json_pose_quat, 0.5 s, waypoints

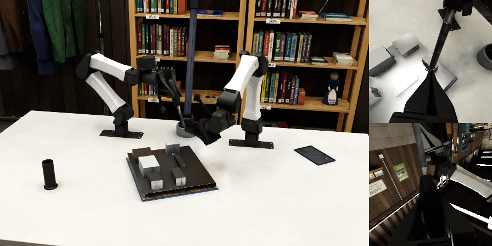R 218 -19 264, 65 75 8, -75 66 -4, 33. L 266 34 145, -22 -76 -61, -91 39 -16, 1. Camera 1689 208 791, -91 -12 -40, -14 99 2
{"right": {"position": [0.218, -0.019, 0.264], "rotation": [0.673, -0.295, 0.612, 0.292], "gripper": 0.033}, "left": {"position": [0.266, 0.034, 0.145], "rotation": [0.323, 0.463, -0.770, 0.298], "gripper": 0.001}}

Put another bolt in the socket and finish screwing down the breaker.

{"right": {"position": [0.218, -0.021, 0.263], "rotation": [0.685, -0.203, 0.647, 0.266], "gripper": 0.023}, "left": {"position": [0.264, 0.034, 0.146], "rotation": [0.302, 0.486, -0.745, 0.341], "gripper": 0.000}}
